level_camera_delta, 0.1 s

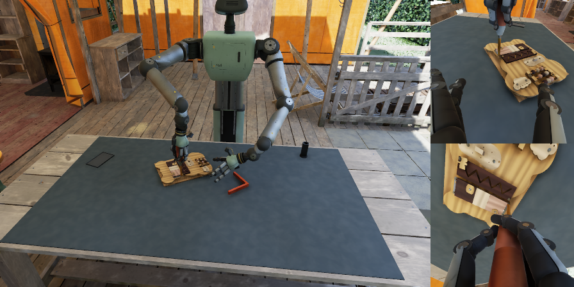R -205 846 1253, -14 99 -5, 81 8 -58, 25, tips 0 -12 142, 23 -10 142, 0 30 148, -23 -3 144. L -9 902 1244, -90 42 9, 10 0 100, 126, tips 0 76 145, 23 -102 130, 0 -74 147, -23 -102 129. Base. Camera 987, 0 52 86, 100 0 0

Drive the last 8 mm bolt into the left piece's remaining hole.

R500504501501500500485t500523486i500499499m500468489r500495498 L500500499t500500500i500499498 B500500500
